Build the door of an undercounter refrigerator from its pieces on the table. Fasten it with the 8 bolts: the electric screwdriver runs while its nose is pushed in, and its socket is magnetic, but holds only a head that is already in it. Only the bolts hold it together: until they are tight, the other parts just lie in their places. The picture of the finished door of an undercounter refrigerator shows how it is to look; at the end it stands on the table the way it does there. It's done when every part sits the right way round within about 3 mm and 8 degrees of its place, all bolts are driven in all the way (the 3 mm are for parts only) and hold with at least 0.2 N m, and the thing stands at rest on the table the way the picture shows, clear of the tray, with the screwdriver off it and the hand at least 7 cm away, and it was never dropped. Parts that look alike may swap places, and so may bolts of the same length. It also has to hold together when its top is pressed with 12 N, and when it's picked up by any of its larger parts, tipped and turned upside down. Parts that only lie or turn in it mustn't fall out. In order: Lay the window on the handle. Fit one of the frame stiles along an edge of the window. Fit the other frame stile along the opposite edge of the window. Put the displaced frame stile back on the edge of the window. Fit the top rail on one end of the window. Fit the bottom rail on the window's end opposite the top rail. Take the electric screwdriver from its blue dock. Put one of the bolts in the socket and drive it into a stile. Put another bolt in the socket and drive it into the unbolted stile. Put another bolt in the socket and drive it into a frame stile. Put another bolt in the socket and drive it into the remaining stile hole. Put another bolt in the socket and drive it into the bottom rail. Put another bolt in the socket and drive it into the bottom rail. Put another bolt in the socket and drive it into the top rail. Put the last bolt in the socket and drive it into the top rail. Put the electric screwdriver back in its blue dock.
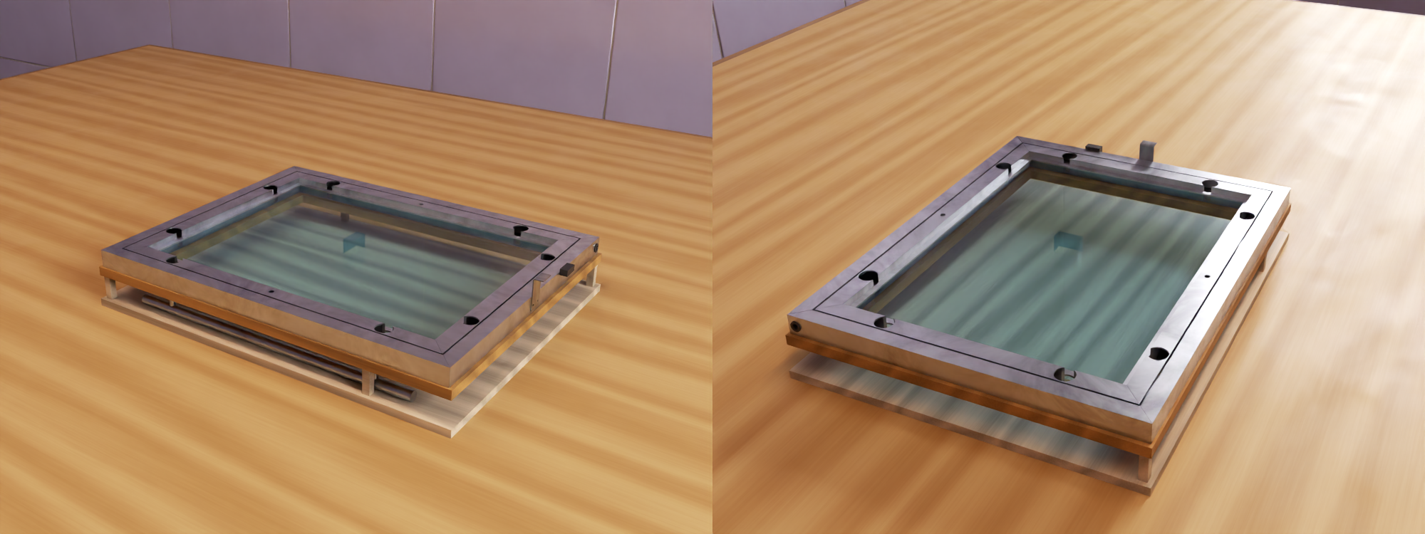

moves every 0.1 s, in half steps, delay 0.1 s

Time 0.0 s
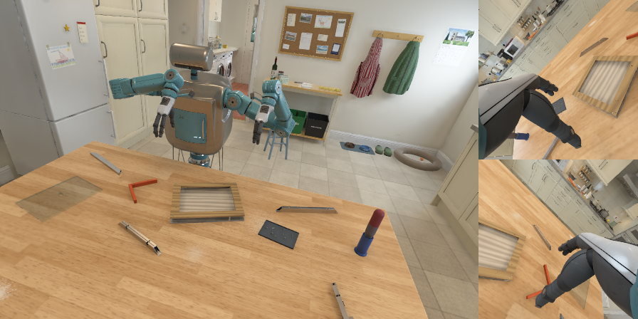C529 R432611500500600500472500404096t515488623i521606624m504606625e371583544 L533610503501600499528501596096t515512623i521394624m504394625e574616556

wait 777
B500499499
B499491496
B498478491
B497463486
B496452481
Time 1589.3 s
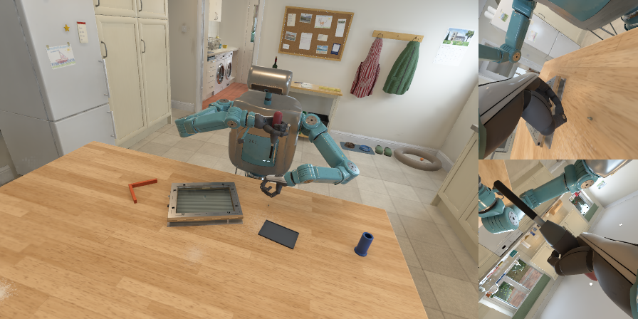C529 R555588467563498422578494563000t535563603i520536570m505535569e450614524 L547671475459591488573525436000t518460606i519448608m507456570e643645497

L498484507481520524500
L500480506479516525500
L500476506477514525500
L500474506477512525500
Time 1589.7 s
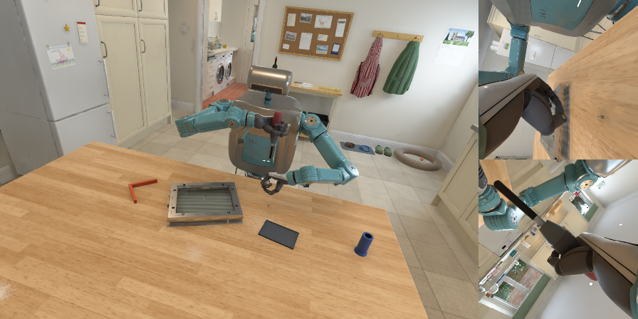C529 R555588467563498422578494563000t535563603i520536570m505535569e450614524 L545666477440578482557525422000t518460606i519448608m507456570e645647500

L501474504478510527500
L501474504476510528500
L502474506475512526500e514506516
L502474506475512526500
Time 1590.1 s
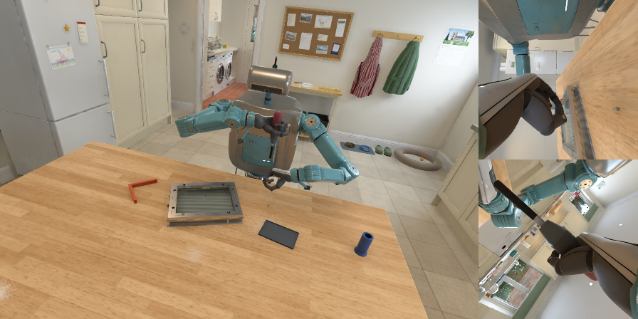C529 R555588467563498422578494563000t535563603i520536570m505535569e450614524 L545661477426563476547522414000t518460606i519448608m507456570e648649503

L501472502476512528500
L501474502478512527500
L501474502478512527500
L501474502476510528500
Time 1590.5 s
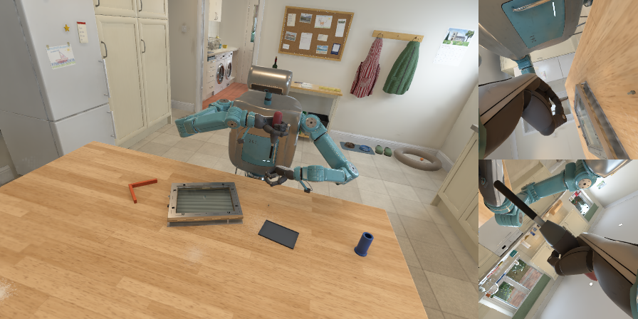C529 R555588467563498422578494563000t535563603i520536570m505535569e450614524 L544653478412540474534513407000t518460606i519448608m507456570e649652507

L500476500475510526500
Rm501509490 L499478503478510523500
L499480503482510521500
L499486503486506516500
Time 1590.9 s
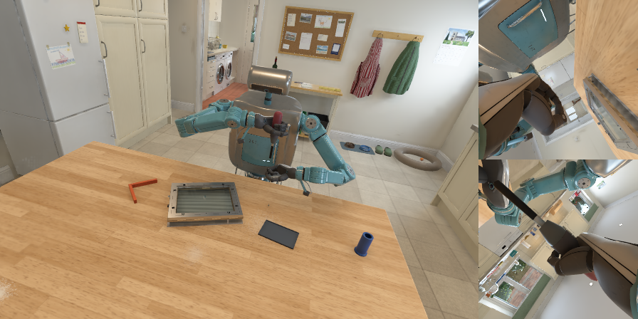C529 R555588467563498422578494563000t535563603i520536569m506535569e450614524 L544648478406522475526504404000t518460606i519448608m507456570e647656509

L499490503491504510500e498502501
Rm500509490 L500494500496502506500
hold
L500500500
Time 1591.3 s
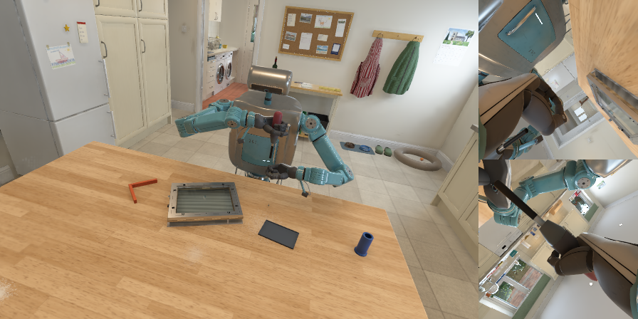C529 R555588467563498422578494563000t535563603i520536569m506535569e450614524 L544645478404514477523500403000t518460606i519448608m507456570e647657509

hold
Ri501511486
hold
Rm500509490
hold
hold
hold
hold
hold
hold
Ri502511486
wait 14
Rm499509490
hold
hold
Rm500509490
hold
hold
hold
hold
Rm501509490
hold
hold
hold
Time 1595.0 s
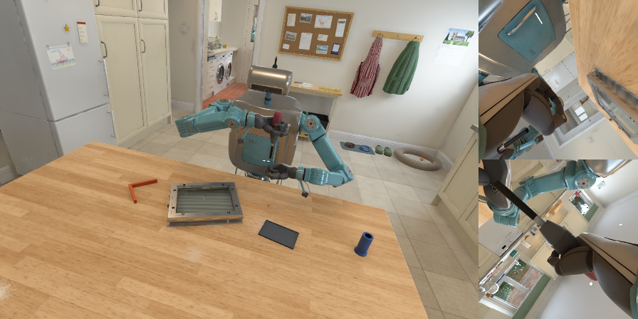C529 R555588467563498422578494563000t535563603i520536570m506535569e450614524 L543645478404514477523500403000t518460606i519448608m507456570e647657509

hold
hold
hold
hold
Rm500509490
hold
hold
hold
hold
hold
Ri502511487
hold
hold
hold
hold
hold
hold
hold
hold
hold
hold
hold
hold
hold
hold
hold
hold
Ri502510486
hold
hold
hold
hold
hold
hold
hold
Rm499509490
hold
hold
Rm500509490
Ri501511486
hold
hold
hold
hold
hold
Rm501509490
hold
hold
hold
hold
hold
hold
hold
Ri502510486
Rm500509490
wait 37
Rm499509490
hold
hold
Rm500509490
L500500500499500498500t500500499i500500499
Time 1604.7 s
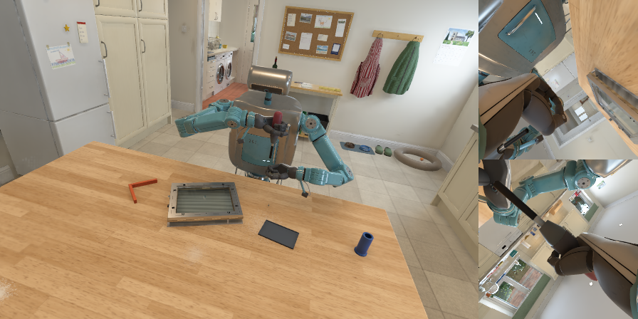C529 R555588467563498422578494563000t535563603i520536569m505535569e450614524 L543645478404514477523500403000t518460606i519448608m507456570e647657509

L504500499500502494500t500503500i499496500m500500502
Ri502511487 L508498497502502487500t500506501i499493500
L511496496503504478500i499492500m500500502
L511498496502504471500m499500502
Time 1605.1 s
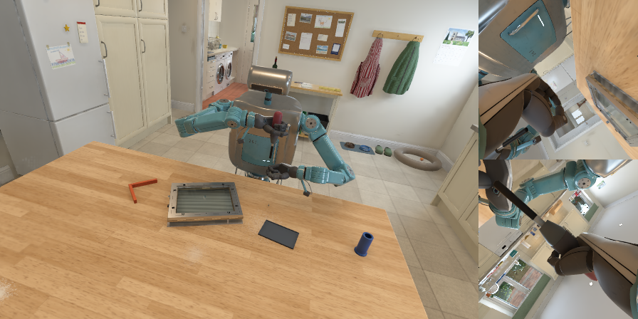C529 R555588467563498422578494563000t535563603i520536570m505535569e450614524 L545645478405523479522499402001t517465607i518442608m507456572e647653506

Rm501509490 L511500494503506467500t500502500m499500502
L511504494504506464500m500500502
L510510492504506464500
L507516495504506464500
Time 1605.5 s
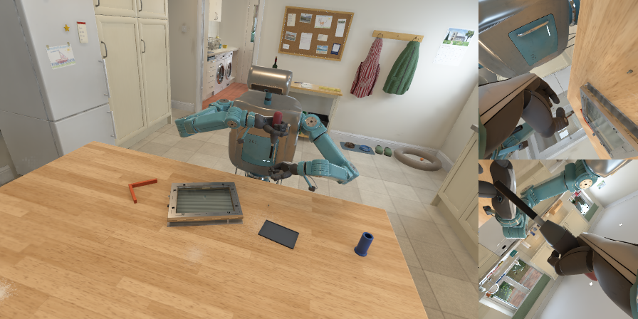C529 R555588467563498422578494563000t535563603i520536570m506535569e450614524 L548648476413547483517497402004t517467606i518439608m506457574e646646499

L505522496504506464500
L503526497504504463500
L501526497504504463500
L501526497504506463500
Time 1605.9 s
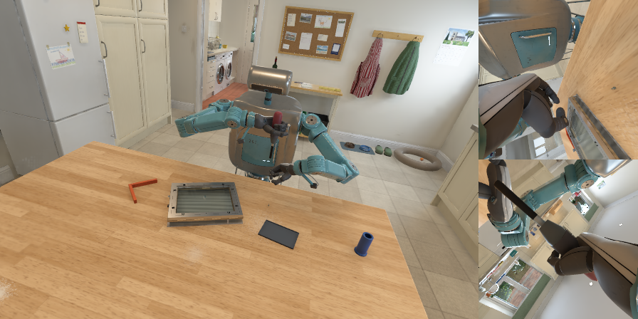C529 R555588467563498422578494563000t535563603i520536570m506535569e450614524 L549654476428568488513496401004t517467606i518439608m507457574e640642493

Rm500509490 L501526497504506463500e468476471
L501528497504506464500
L502528499504506464500
L501528497504504463500
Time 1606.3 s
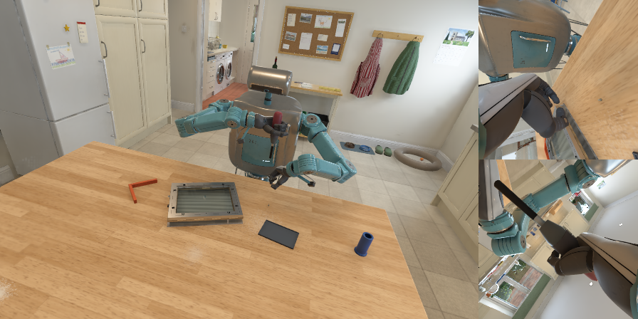C529 R555588467563498422578494563000t535563603i520536570m506535569e450614523 L550661475448585493507496400004t517467606i518439608m507457574e632638487

L501526496502504463500
L501528496502506465500
L499528498504506464500e455480482
L500528500504506464500e455472482
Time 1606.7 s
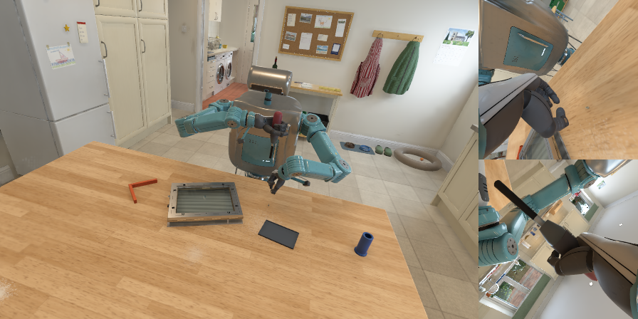C529 R555588467563498422578494563000t535563603i520536570m506535569e450614524 L552667475472596497502498400004t517467606i518439608m507457574e623634483

Ri501510486 L500528500504504464500e456470484
L499532498503504467500e459474485
L499536498501504474500e464480488
L499536498502504482500e474484492
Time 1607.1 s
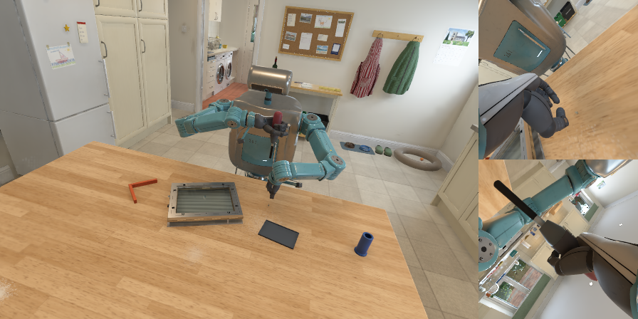C529 R554588467563498422578494563000t535563603i520536569m506535569e450614524 L553675475497600500498500400004t517467606i518439608m507457574e614629480

L500530500500502489500
L500524500
L500518500
L500510500
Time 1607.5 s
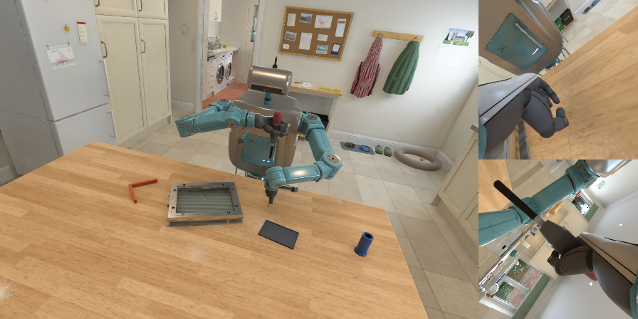C529 R555588467563498422578494563000t535563603i520536569m506535569e450614524 L553680474500600500498500400004t517467606i518439608m507457574e612629480

Rm499509490
hold
hold
Rm500509490 L500500500
hold
hold
hold
Rm501509490
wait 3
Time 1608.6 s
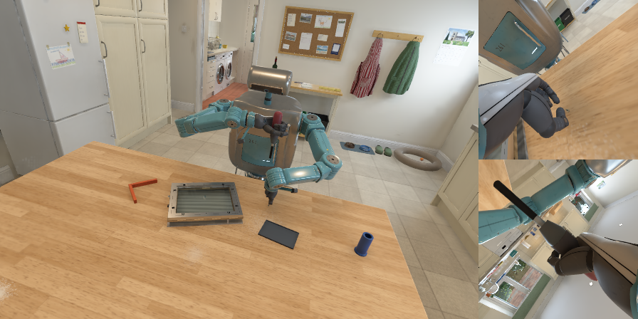C529 R555588467563498422578494563000t535563603i520536569m506535569e450614524 L553680474500600500498500400004t517467606i518439608m507457574e612629480

Ri502511486 L500502500499500498500
L500504500501500496500
L498510501500500494500
L498514501499500492500
L499518503500500489500
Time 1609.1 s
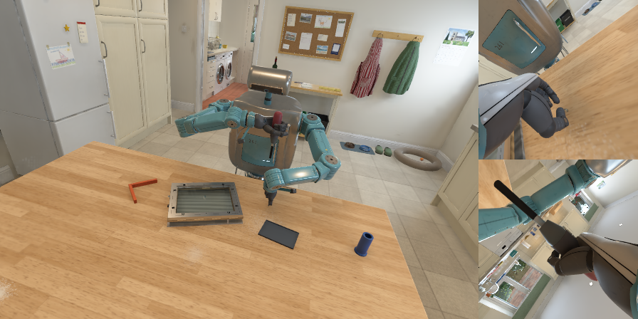C529 R555588467563498422578494563000t535563603i520536569m506535569e450614524 L553682474504600500498500400004t517467606i518439608m507457574e610630480

L496520501500500487500
L498522501500500489500
L498520501499500492500
L500518500500500494500
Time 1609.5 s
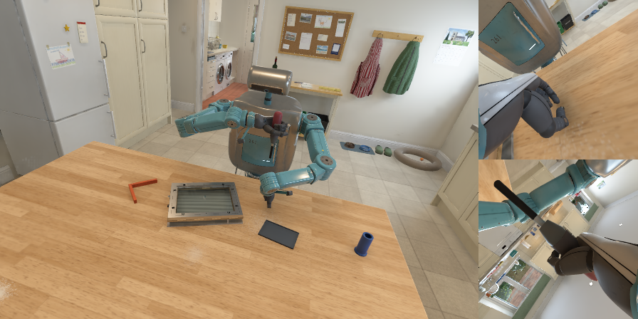C529 R555588467563498422578494563000t535563603i520536569m506535569e450614524 L553687475513599500498500400004t517467606i518439608m507457574e605631480

Rm500509490 L500514500501500496500
L500510500
hold
L500502500
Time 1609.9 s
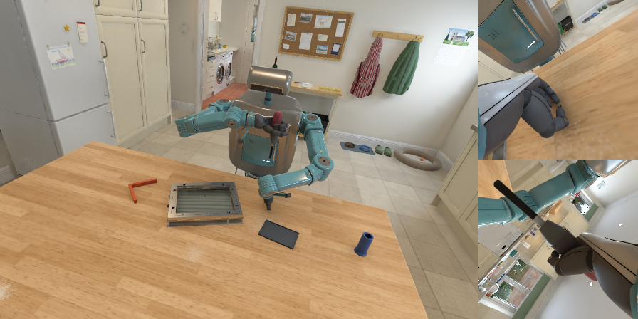C529 R555588467563498422578494563000t535563603i520536569m506535569e450614524 L553688475514599501498501400004t518467606i518439608m507457574e604632481

Lt500497500i500503500
Lt500495500i500505500
hold
Li501505500
L500502500i501505500
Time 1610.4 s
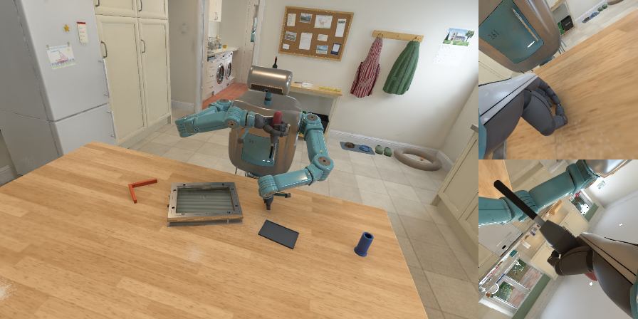C529 R555588467563498422578494563000t535563603i520536569m506535569e450614524 L553688475514599501498501400000t518462606i519444608m507457574e604632481

Lt500504500i500500501
Lt500502499i500501499m500500499
Lt500501499m500500497
Lt500498499i500502499
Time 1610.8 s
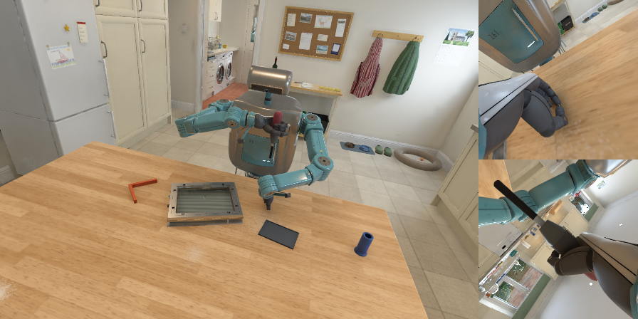C529 R555588467563498422578494563000t535563603i520536569m506535569e450614524 L553689475514599501498501400000t518464605i519445607m507457573e604632481

Lm500500497
Lt500499500m500500497
Ri502511487
Lm500500498
hold
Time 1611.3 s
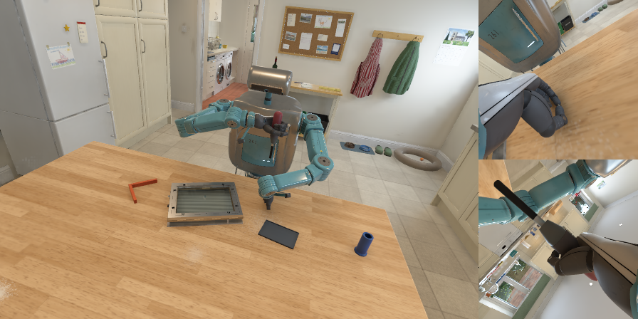C529 R555588467563498422578494563000t535563603i520536570m506535569e450614524 L553688475514599501498501400000t518463605i519446607m507456569e604632481

hold
L500500500
L500498500
L501492502t500499500e503490497
L501488502499500503500
L503488501499500509500t500499500i500501500
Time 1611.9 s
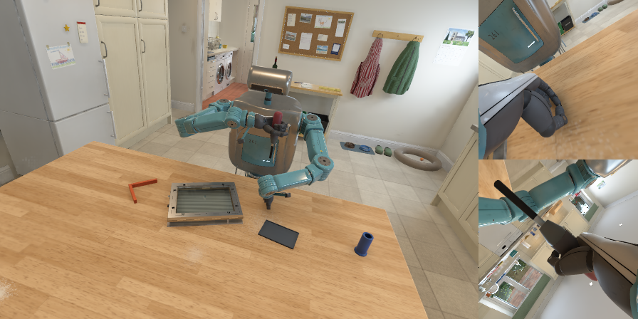C529 R555588467563498422578494563000t535563603i520536570m506535569e450614523 L553688475514599500498501400000t518463605i519446607m507456568e605631480

L502492499500500517500
L504496499501500525500t500499500
L504498499502500529500
L504498501503500531500
